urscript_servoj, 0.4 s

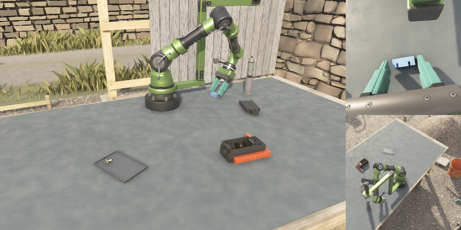R joints -54 51 51 106 -63 94 -3, 2 298 26, 9 -54 -84, -99 -15 -1, 54. Camera 1104 -386 493, -84 33 -43, 37 93 -1
servoj([-0.9424, 0.8917, 0.8875, 1.8582, -1.1043, 1.6469, -0.0495])
rq_move(109)

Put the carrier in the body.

servoj([-0.9492, 0.9069, 0.8792, 1.8587, -1.1083, 1.6291, -0.0358])
rq_move(217)
